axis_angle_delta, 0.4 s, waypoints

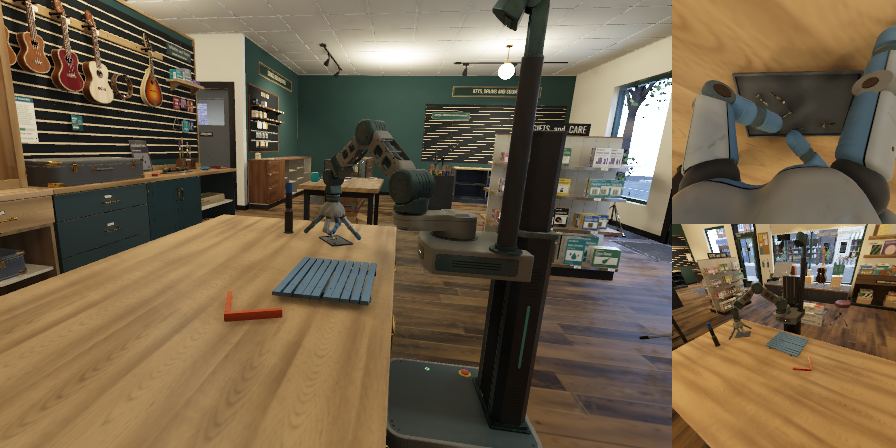R 521 -254 14, 0 0 -100, 22 98 0, 14, tips 0 -16 127, 124 0 138, 0 17 127, -124 0 138. Base. Camera 289 1224 398, 14 -97 -21, -99 -15 4

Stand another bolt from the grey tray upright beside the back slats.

position: -0.3 0.2 -2.7; rotation: -0.25 -0.17 -0.95 0.3; thumb: 0.0 0.0 0.0; index: 0.0 0.0 0.0; middle: 0.0 0.0 0.0; ring: 0.0 0.0 0.0
base: 0.0 0.0 0.0
